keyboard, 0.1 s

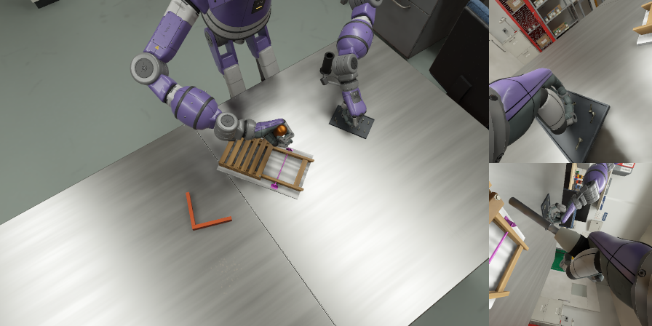R 123 945 533, 71 39 -59, 67 -14 73, 0, tips 35 63 103, 20 36 70, 5 36 69, -9 32 64. L 359 1095 717, 2 99 -12, -44 12 89, 0, tips 18 -41 105, 19 -54 107, 6 -45 63, -10 -43 56. Base. Camera 1100, -3 89 45, 100 3 0

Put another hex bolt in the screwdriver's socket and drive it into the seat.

L> r3 thumb 0 -1 -1 index 0 1 0
